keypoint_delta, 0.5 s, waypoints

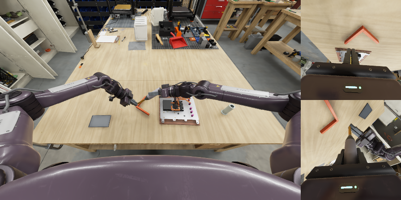R 12 493 394, -83 48 29, -54 -54 -65, 36. L -105 606 387, 55 84 0, 0 0 100, 3. Base. Head 0 55. Camera 725, 0 82 57, 100 0 0

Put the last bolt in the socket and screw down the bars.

R498501499481480477520519523 L505495501503499495503499504 B500500500
